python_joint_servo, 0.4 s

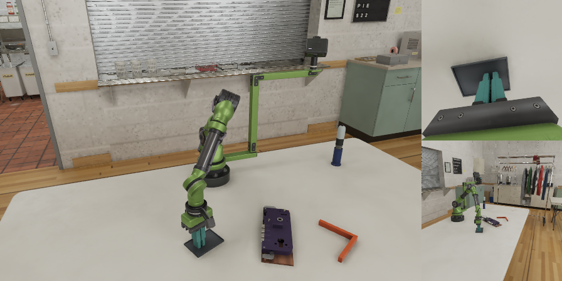R joints -3 42 -35 102 21 53 92, 405 -170 16, 4 1 -100, 40 -92 0, 7. Camera 1160 -344 725, -88 26 -40, 29 96 -2
arm.servo_j([-0.051, 0.735, -0.611, 1.779, 0.368, 0.930, 1.610])
arm.gripper.move(0.007)

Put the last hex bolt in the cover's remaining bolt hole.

arm.servo_j([-0.076, 0.751, -0.644, 1.775, 0.389, 0.937, 1.592])
arm.gripper.move(0.004)
